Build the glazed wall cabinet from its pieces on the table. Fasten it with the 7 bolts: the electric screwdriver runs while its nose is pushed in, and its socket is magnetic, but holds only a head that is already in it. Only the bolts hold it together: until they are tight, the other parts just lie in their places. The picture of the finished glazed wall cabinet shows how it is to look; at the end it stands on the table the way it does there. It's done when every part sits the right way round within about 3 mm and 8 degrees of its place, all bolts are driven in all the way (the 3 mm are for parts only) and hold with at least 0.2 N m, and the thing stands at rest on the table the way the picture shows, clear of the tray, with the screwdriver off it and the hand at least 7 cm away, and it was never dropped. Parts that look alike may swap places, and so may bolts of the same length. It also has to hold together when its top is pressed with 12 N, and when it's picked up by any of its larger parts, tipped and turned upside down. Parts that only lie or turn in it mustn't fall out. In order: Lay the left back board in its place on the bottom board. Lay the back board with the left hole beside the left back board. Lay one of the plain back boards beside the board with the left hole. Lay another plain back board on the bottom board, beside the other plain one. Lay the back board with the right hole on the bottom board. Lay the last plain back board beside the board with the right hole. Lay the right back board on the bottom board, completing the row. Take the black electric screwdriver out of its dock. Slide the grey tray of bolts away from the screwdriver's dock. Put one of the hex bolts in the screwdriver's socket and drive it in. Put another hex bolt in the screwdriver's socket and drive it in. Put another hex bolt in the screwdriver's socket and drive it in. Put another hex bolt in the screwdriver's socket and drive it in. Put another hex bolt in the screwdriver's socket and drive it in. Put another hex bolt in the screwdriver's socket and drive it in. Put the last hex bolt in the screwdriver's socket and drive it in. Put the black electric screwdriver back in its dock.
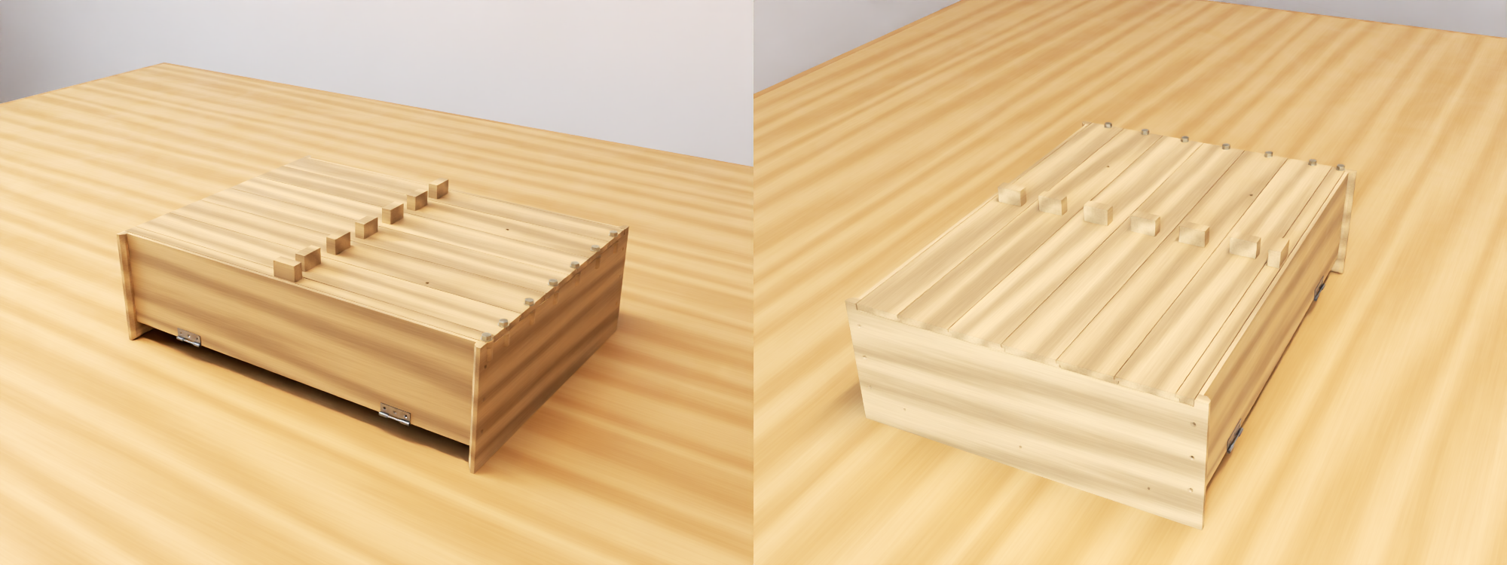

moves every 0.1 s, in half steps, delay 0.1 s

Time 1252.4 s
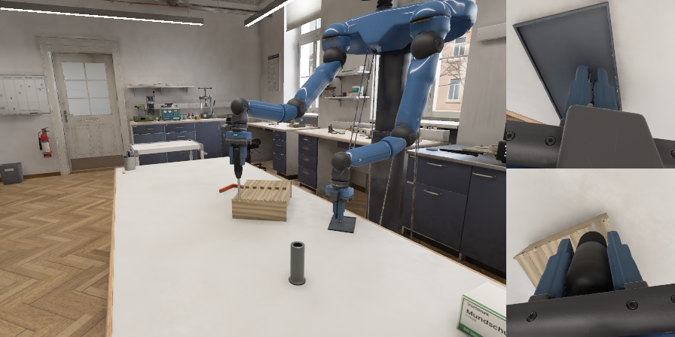C513 R481565546493598483409500540036e548512604 L581618528500600500430500571008e653541556

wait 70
R502518500 L498504500
R508512503497500506500 L498512502
R518508506495500514500 L500520504
R529508509492500521500 L500520502
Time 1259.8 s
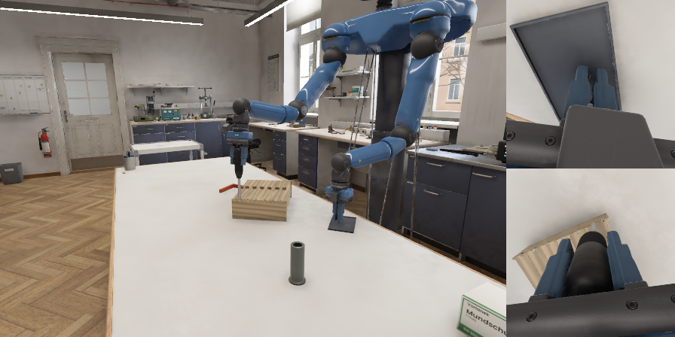C513 R483564546488598481409497541036e552517607 L581621528500600500430500571008e653541556

R539510514487500527500 L500514500
R541512516485500529500 L500512500
R537514516486500525500 L498512502
R527512513490500517500
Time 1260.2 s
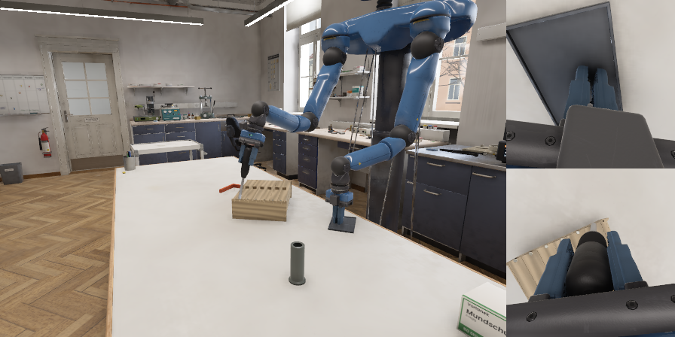C513 R491565550467590472411480542036e569531617 L582624528500600500429500571008e652540556

R517508508495498510500 L498504500500502500492
R506498501
R500488498500500498500 L498504498
R498476496
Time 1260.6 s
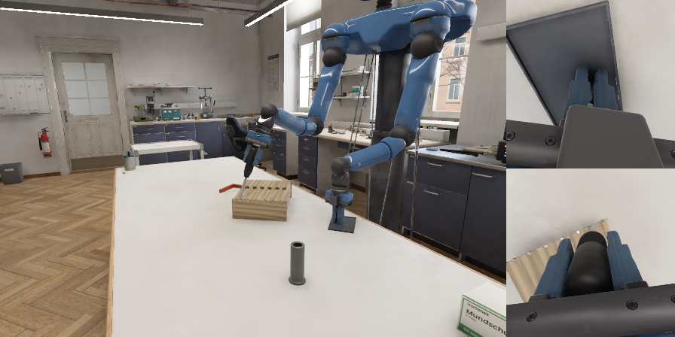C513 R493565551463588470412478542036e573534620 L581624528500600500430500572007e652540556

R506462499498494502500
R534458501494476503500
R566468508490462503500
R583474514488454503500
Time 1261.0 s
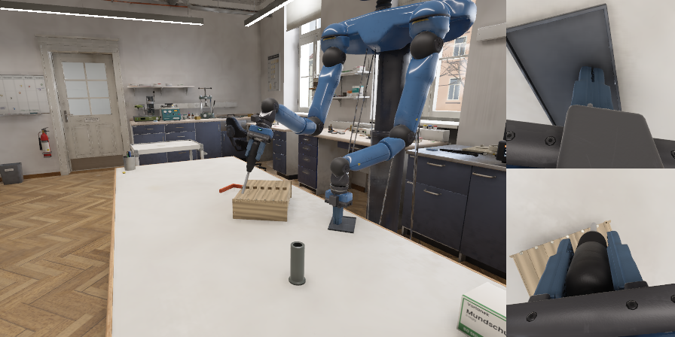C513 R500558551468586461407478528036e576536623 L581624528500600500430500572001e652540556

R593480517490450503500
R597484515490448503500
R597490511488448503500
R597500511488448503500
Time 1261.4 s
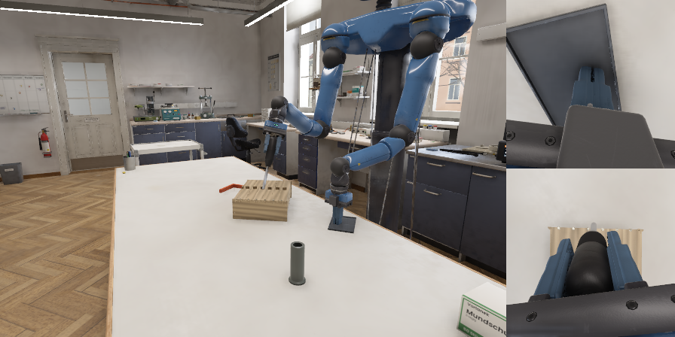C513 R521554554484581444403477493036e586541633 L581624528500600500430500572001e652540556

R597506513488448503500
R595508515488448501500
R593510515488450501500
R589514512490452503500
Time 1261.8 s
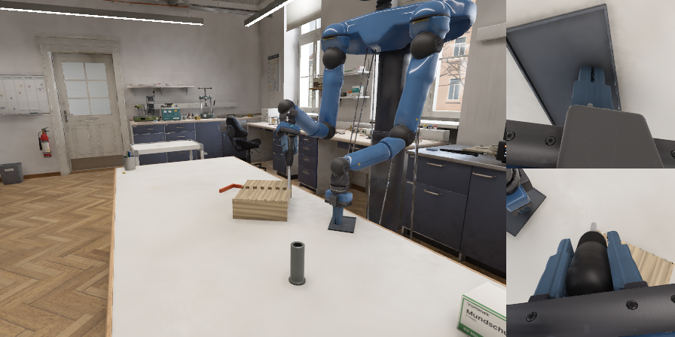C513 R542556558507576435412473460036e596543641 L581624528500600500430500572001e652540556

R583516510490454503500
R565514510492464501500
R543512508494478499500
R520506504498488500500
